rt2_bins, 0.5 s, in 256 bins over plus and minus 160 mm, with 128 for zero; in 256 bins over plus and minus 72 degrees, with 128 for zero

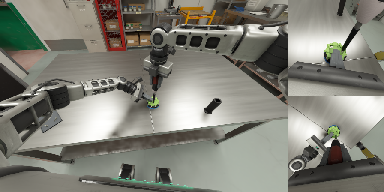R 465 -19 201, 0 0 -100, -47 -88 0, 30. L 490 -2 43, -7 -84 -54, -100 9 0, 0. Base. Head 5 50. Camera 116 7 521, 64 6 -77, 9 -100 0

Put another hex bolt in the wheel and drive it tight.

0 127 127 119 128 128 128 209 128 128 128 128 128 128 255 128 128 128 128 128
